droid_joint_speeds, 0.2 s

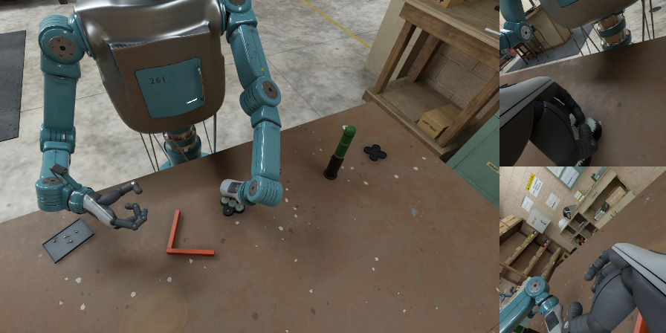R joints 13 28 2 106 96 -53 37, 504 -172 192, 0 100 0, 99 0 -17, 25, tips 17 19 107, 16 75 107, 6 44 74. L joints 73 -2 -64 29 86 -102 -106, 486 65 14, -15 15 -98, 75 66 -1, 2, tips 18 -35 104, 19 -58 105, 6 -45 63. Torso joints 255. Base. Camera 893 -102 744, -54 28 -79, 43 90 3

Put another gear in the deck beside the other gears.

[0.00, 0.00, 0.00, -0.01, 0.00, 0.00, 0.00, 0.74, 0.000, 0.000, 0.000, 0.000, 0.000, 0.000, 0.000, 0.000, 0.000, 0.01, -0.02, 0.00, -0.04, -0.01, 0.00, -0.02, 0.93, -0.006, 0.016, 0.011, -0.004, -0.027, 0.009, 0.000, 0.005, 0.061, 0.000, 0.000, 0.000, 0.00]
